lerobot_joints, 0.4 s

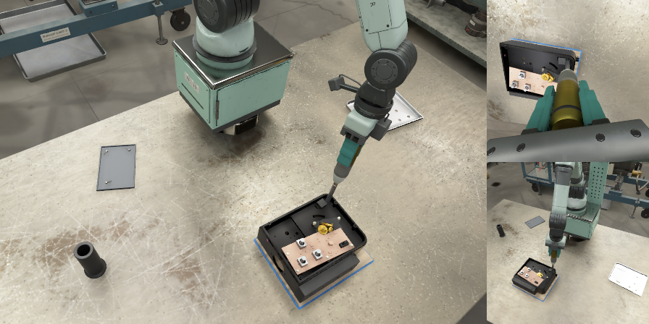R joints -10 26 0 119 -12 33 5, 421 17 229, 8 -11 -99, -26 96 -12, 33. Camera 662 -489 829, -46 40 -80, 57 82 8
{"j1.pos": -9.9, "j2.pos": 25.8, "j3.pos": 0.0, "j4.pos": 118.9, "j5.pos": -12.5, "j6.pos": 32.6, "j7.pos": 5.1, "grip.pos": 36}

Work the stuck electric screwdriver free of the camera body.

{"j1.pos": -10.8, "j2.pos": 25.7, "j3.pos": -0.5, "j4.pos": 119.3, "j5.pos": -13.1, "j6.pos": 32.3, "j7.pos": 6.4, "grip.pos": 0}
